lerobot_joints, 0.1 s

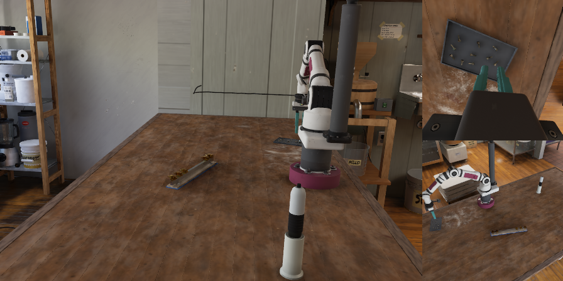R joints 91 55 70 -18 65 -15, -9 -507 62, 0 1 -100, -100 7 0, 16. Camera 251 1308 470, 8 -96 -25, -100 -9 2
{"j1.pos": 91.2, "j2.pos": 54.5, "j3.pos": 70.1, "j4.pos": -17.8, "j5.pos": 64.8, "j6.pos": -15.2, "grip.pos": 20}

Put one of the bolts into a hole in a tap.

{"j1.pos": 91.9, "j2.pos": 56.0, "j3.pos": 69.7, "j4.pos": -17.2, "j5.pos": 63.5, "j6.pos": 3.6, "grip.pos": 20}
